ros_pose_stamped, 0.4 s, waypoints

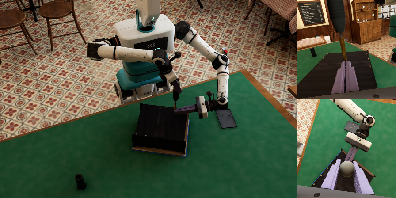R 450 30 1104, 0 42 -91, 100 1 0, 33. L 453 31 927, -33 -92 -20, -94 33 -1, 2. Base. Camera 1446 -502 2160, -66 24 -71, 36 93 -2
right_pose: {position: {x: 0.4502, y: 0.0297, z: 1.1036}, orientation: {x: -0.688, y: -0.694, z: -0.150, w: 0.151}}
right_gripper: {position: 0.0334}
left_pose: {position: {x: 0.4532, y: 0.0309, z: 0.9273}, orientation: {x: 0.446, y: -0.634, z: 0.366, w: 0.514}}
left_gripper: {position: 0.0016}
base: {forward: 0.0000, left: 0.0000, turn_left: 0.000}

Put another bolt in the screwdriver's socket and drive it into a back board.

right_pose: {position: {x: 0.4503, y: 0.0299, z: 1.0987}, orientation: {x: -0.688, y: -0.694, z: -0.150, w: 0.151}}
right_gripper: {position: 0.0008}
left_pose: {position: {x: 0.4531, y: 0.0309, z: 0.9276}, orientation: {x: 0.446, y: -0.634, z: 0.366, w: 0.514}}
left_gripper: {position: 0.0000}
base: {forward: -0.0001, left: 0.0000, turn_left: 0.000}
